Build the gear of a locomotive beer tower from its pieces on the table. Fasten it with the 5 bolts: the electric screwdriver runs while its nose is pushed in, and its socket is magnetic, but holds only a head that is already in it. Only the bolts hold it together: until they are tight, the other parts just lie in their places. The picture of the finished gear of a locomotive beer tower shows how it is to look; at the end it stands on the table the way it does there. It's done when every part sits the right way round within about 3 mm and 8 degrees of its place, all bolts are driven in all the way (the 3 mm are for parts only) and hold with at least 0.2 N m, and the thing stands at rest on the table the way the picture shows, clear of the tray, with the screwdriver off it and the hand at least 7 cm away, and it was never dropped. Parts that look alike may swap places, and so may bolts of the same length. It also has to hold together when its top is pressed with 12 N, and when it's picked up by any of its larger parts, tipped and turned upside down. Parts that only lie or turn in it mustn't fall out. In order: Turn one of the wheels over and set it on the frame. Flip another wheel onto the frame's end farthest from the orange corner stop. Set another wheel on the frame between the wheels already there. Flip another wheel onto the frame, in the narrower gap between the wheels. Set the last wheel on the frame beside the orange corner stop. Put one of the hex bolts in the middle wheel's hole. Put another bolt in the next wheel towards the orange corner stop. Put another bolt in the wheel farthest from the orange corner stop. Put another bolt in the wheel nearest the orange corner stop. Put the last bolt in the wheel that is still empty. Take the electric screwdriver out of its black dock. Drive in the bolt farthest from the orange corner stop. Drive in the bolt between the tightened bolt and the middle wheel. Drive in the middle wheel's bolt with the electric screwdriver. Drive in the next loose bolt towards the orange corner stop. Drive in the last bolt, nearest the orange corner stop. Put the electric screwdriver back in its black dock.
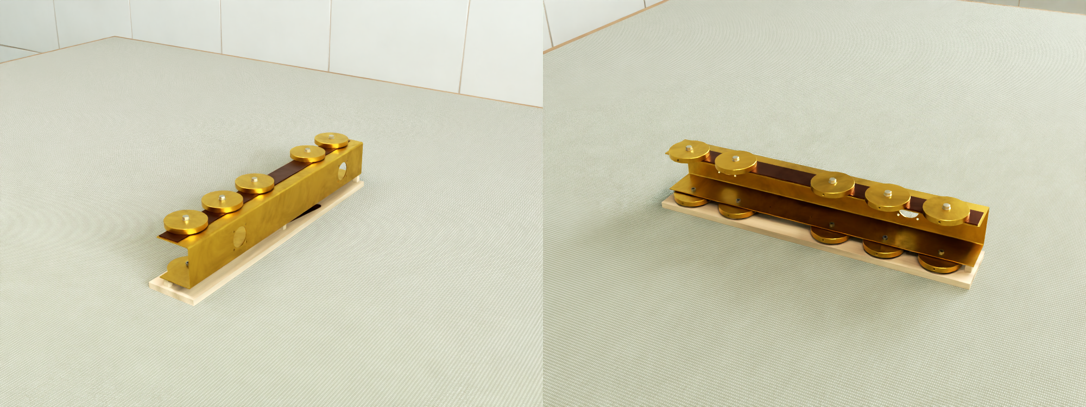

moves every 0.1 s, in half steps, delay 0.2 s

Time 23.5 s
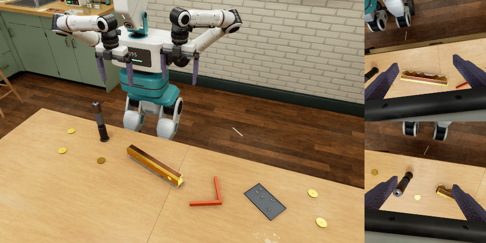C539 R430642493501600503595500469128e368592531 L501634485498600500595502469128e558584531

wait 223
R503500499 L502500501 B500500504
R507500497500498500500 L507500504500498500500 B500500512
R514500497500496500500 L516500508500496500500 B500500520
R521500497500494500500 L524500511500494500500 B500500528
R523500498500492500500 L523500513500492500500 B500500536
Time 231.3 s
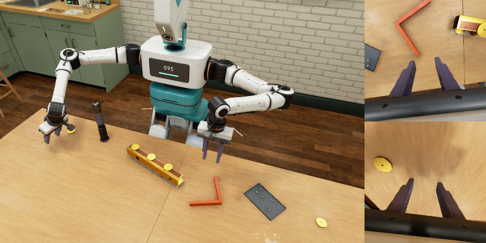C539 R340717478458587524453501412054e365633532 L537689419502600499406502533046e604632452

R543492555505534503500
R541496554504532505500
R535504549504530505500
R527512539505524503500
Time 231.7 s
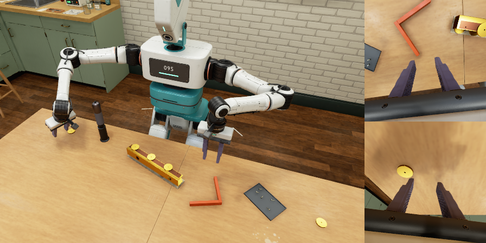C539 R349714489462586535433501426054e365634535 L537689419502600500406502533046e604632452

R521518526505516503500
R514520514503510502500
R507520504
R500514500
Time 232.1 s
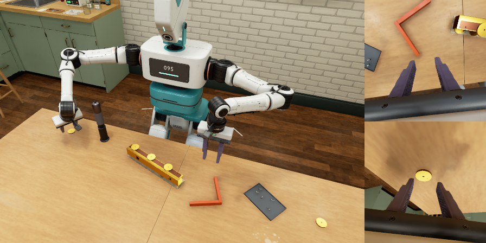C539 R355717496465583543422500437054e365636535 L537689419502600500406502533046e604632452

hold
R500502500
R500500500500500500460
R500500500500500500460
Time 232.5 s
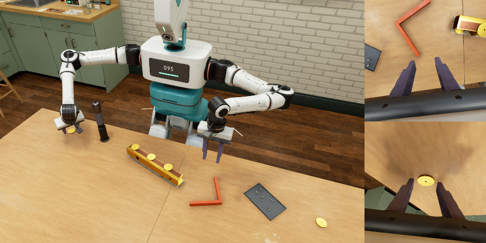C539 R355720497466583544421501438054e365636534 L537689419502600499406502533046e604632452

R500500500500500500460
hold
hold
R500500500500500500462
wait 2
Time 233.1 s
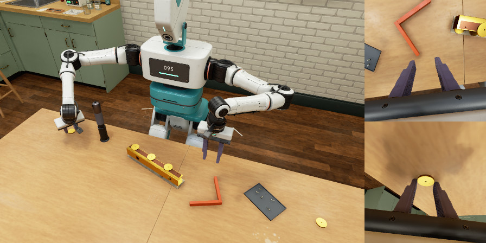C539 R355720496466583544421500438038e365636534 L537689419502600499406502533046e604632452

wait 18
R501492498498500499500 L494500501502498504508
R502474494499500497500 L481496504505498511500
R506454484500500493500e501478498 L461490508508496520500
R512436464497498486500 L441484513511494531500
R519430446496498481500 L427480516515494539500
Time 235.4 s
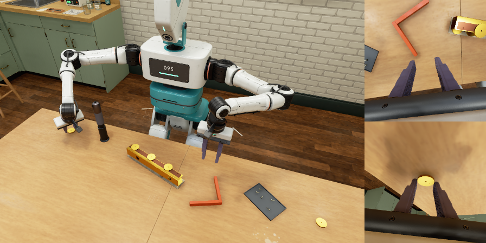C539 R355716496467584544422502438038e365634535 L534689420496600502405496532054e604633452

R528434437495498475500 L420478516517494543500
R531444434494498472500 L414476517517492543500
R533452436494498470500 L413476519519492544500
R536460438492496468500 L413476519519494544500
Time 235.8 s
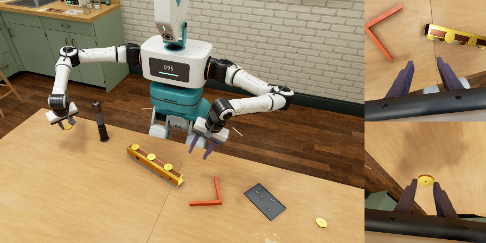C539 R360701483481590540424512437038e367629528 L517684424468594513410465525054e604635453

R541464438489496469500 L413478519519494544500e500518500
R544466441488498471500 L412480521519494544500
R546466444488498471500 L413480519520494542500
R550468447488496468500 L413480519520494542500
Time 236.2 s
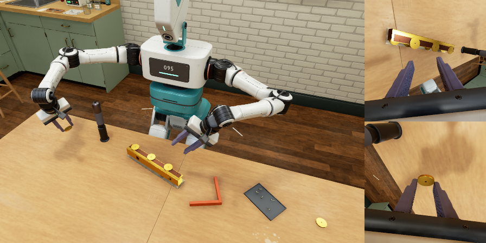C539 R368692469503594533430526434038e370627520 L498680428439576523425435513054e603640452

R552472451485496468500e513494477 L415478520520496542500
R554474454485496468500 L416478521521496540500e478542490
R555472460485496468500 L416478521521496540500
R558474464484498470500 L414480522520496539500
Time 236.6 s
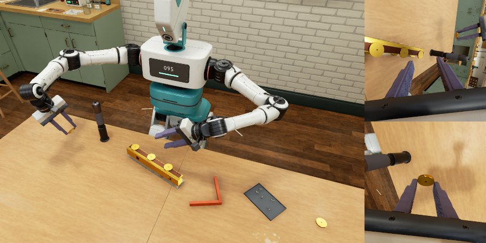C539 R379685458524594524439534429038e373626515 L479675433418549531448414498054e599649450

R562476469484498470500 L410484524521498538500
R564476473484498470500 L414482525517498535500
R566478477481498471500 L425486520514498529500
R569480479481498471500 L437488516512498522500
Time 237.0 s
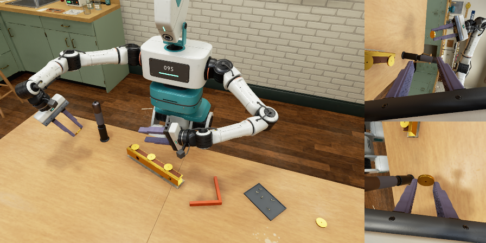C539 R392679450545588514449538423038e373628514 L459671438408518535475405483054e588662447

R574480482481498471500 L452492514507500514500
R578480487481498471500 L470496509503500507500
R581482494480500472500 L486498503
R584484496480500472500
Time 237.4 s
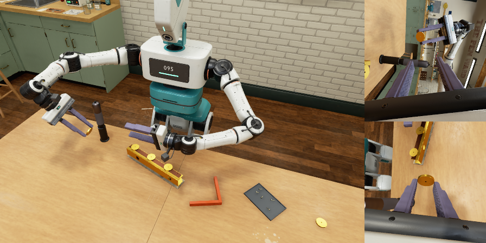C539 R408675446563578502458536417038e370632518 L447669441406502535489404476054e579670447

R586484497479500474500
R585484499481500475500 L502500501
R578486499483500479500
R564490497487500484500 L500500500
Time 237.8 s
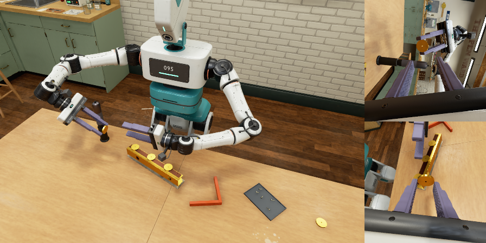C539 R426671445577563491465530411038e368638524 L446669441406502535489404475054e579671447

R548494496492502490500e498504503
R531498497496502495500 Le502498497
R513498499
hold
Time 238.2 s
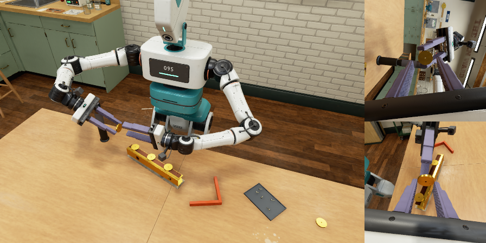C539 R439670444583555486467526409038e367639526 L446669441406502535489404475054e579671446

R500502500
hold
hold
hold
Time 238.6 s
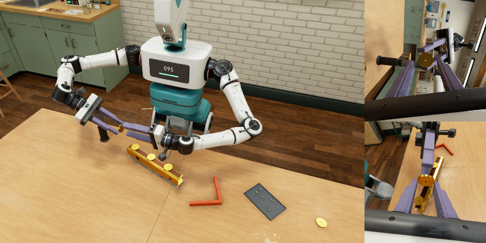C539 R440669444583554486467526409038e367639526 L446669441406502535489404476054e579670446

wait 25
L491498503
L481498504
L478500504
L482500505
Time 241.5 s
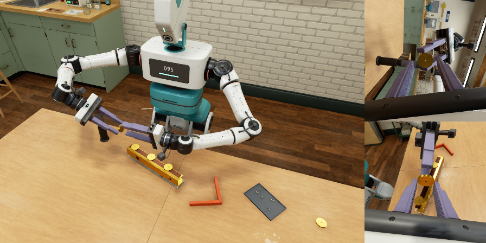C539 R440669444583554486467526409038e367639526 L444668442406502535489404476054e577670446

L491498503
hold
L500500500
L500500500500500500460
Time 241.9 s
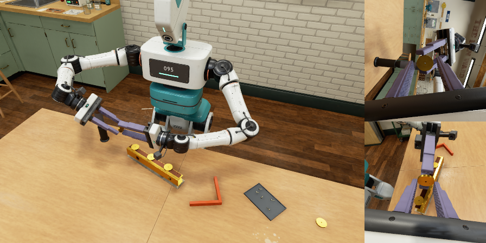C539 R440669444583554486467526409038e367639526 L441668443406502535489404476054e575670445

L500500500500500500460
L500500500500500500460
L500500500500500500460
L500500500500500500490
L500500500500500500490
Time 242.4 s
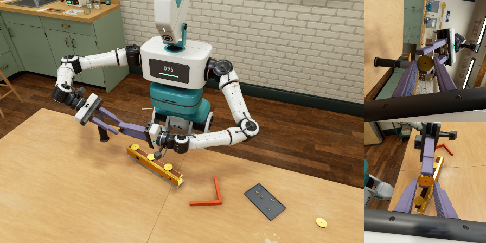C539 R440669444583554486467526409038e367639526 L441668443406502535489404476038e575670445

L500500500500500500490
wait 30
R500500500500498500514
R500500500500498500512
hold
hold
R496500502 L503500499498500499500
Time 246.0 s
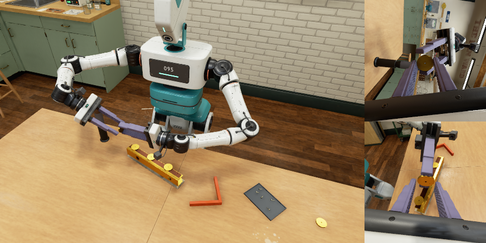C539 R440669444583554486468526409052e368639525 L441668443406502535489404476038e575670445

R483500508 L512500496491500496500
R464500515 L523502494478500493500
R442500522 L527506496466504487500
R425500527 L526510498454506482500
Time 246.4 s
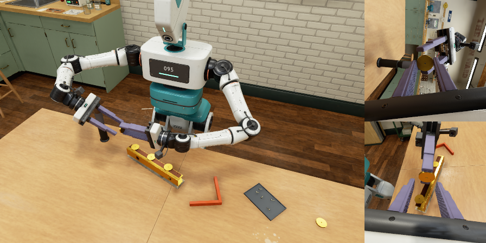C539 R436669446583554486468526409050e367639528 L444668442406507534486402484038e578667445

R417500531 L522510500448508480500
R417500531 L519512501447512479500
R422502527 L518514502448514477500
R431502524 L518514502451518477500
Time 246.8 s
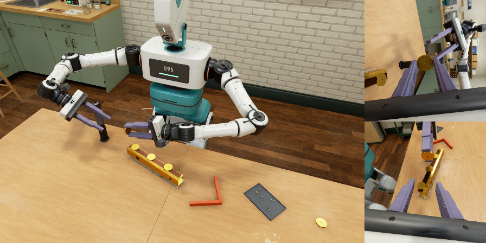C539 R419669452583554486468526409050e364639536 L449671442411533532473406522038e581653441

R446500520 L516514501451520477500
R462500513 L513514502452524478500
R481500507 L512516503453526476500
L514518504456528476500
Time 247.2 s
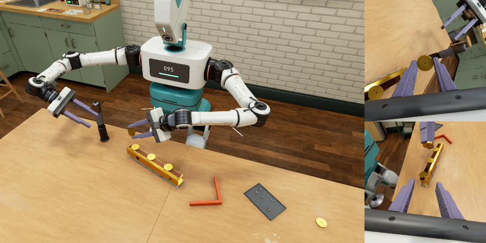C539 R406669457583554486468526409050e364640539 L452674442424559527465427559038e578641438

L514518504459530475500
L512520503460532473500
L511522502462536475500
L511524505464538474500
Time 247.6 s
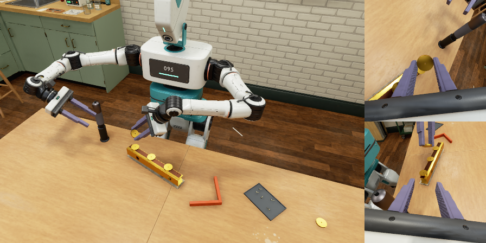C539 R406669457583554486468526409050e364640539 L455678443443580520471458586038e569631436

L511526505467538471500
L512528503469538470500e438462500
L512532503472540470500
R500502500 L513540502475542469500
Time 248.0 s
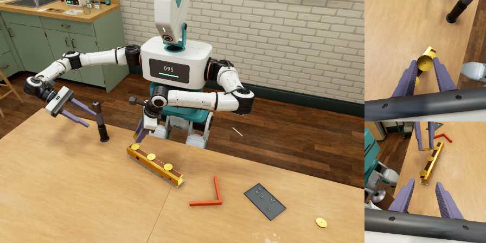C539 R406669457583554486468526409050e364639539 L458684444466593511493486599038e556624435

L512548503479542470500
L509554504483540472500
L507558504488532475500
L505556503491522482500
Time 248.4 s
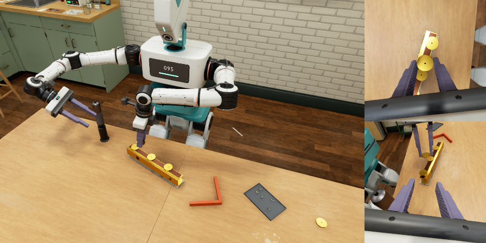C539 R406669457583554486468526409050e364639539 L460694444490600502524501597038e542622436

L503546502495512489500
L502536501498506496500
L500524500
L500512500
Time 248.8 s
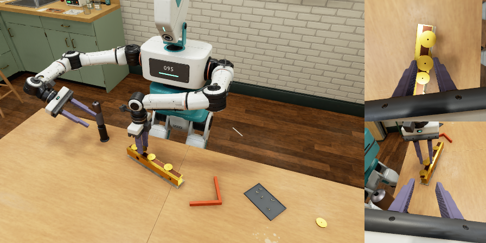C539 R406669457583554486468526409050e364639539 L461705445500600498535502594038e535626437

L500506500
hold
L500500500
hold
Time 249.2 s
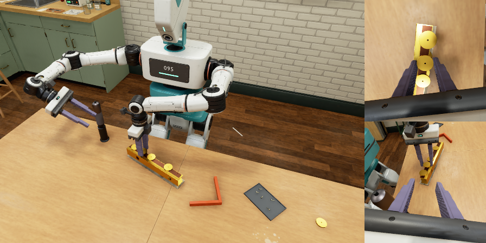C539 R406669457583554486468526409050e364639539 L461706445500600497535502593038e535627437

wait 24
L499502502
L499502502501500503500
L500502500
L501502498
L500502500
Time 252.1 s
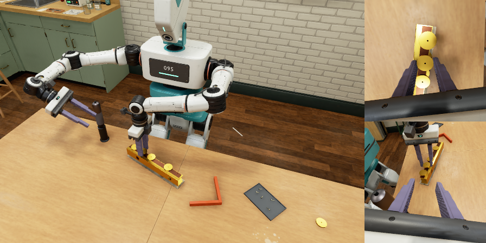C539 R406669457583554486468526409050e364639539 L461707445499600498535503594038e535627437

L500502500
L498502499500500500514
L498502499500500500508
hold
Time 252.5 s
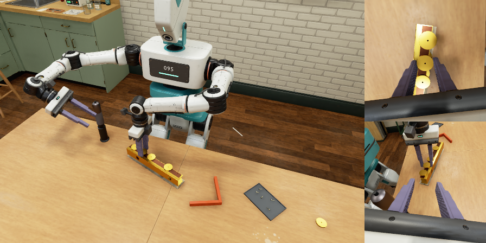C539 R406669457583554486468526409050e364639539 L461707445499600498535503593038e535627437

hold
hold
hold
hold
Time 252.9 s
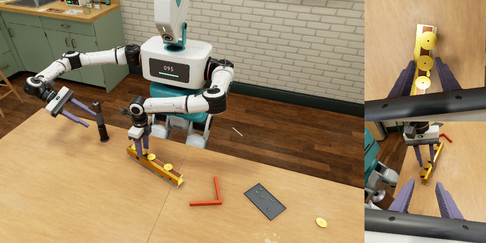C539 R406669457583554486468526409050e364639539 L460707445499600498535503593046e535627437

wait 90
L511492498
L525480491499500497508
L549474480498500496500
L572478471499500494500
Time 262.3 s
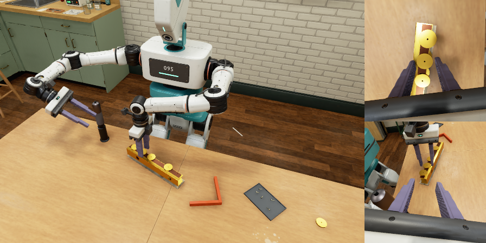C539 R406669457583554486468526409050e364639539 L463705444499600497535503593046e537626436

L588484465498498492500
L592492463498498492500
L595494462498500492500e574488504
L598496462498500492500
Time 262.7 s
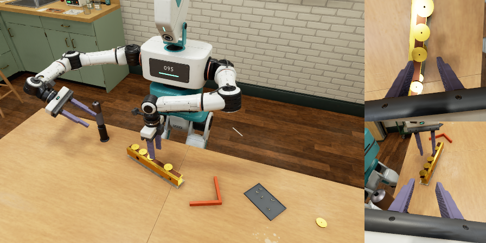C539 R406669457583554486468526409050e364639539 L481702436504600496535503594054e553623435

L596498460498498492500
L594498459497498491500
L593500461498500489500
L593500461498500492500e563496518
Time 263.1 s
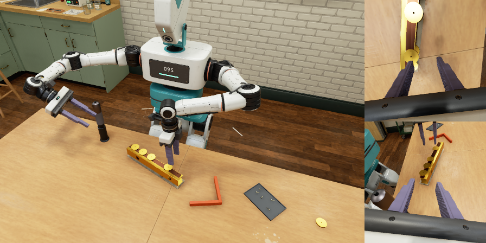C539 R406669457583554486468526409050e364640539 L502701428510599494534503594054e570622437

L595500462498500492500
R500500500 L596502460497498491500
L595504458497498491500
L595506458497500491500
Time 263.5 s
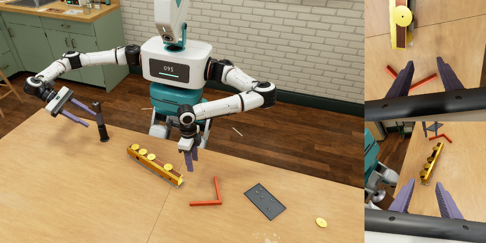C539 R406669457583554486468526409050e364639539 L523701419515598492534502594054e585622442

L594506459497500491500
L593504461497498491500
L596502460498498492500e543502529
L598502462498500492500
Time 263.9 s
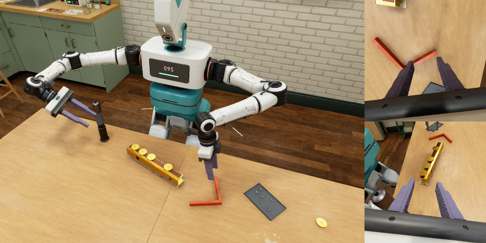C539 R406669457583554486468526409050e364639539 L544703409522597490534502594054e596625448

L599506463497500491500
L599508463497498491500
L596508463497498491500
L595508462496500492500
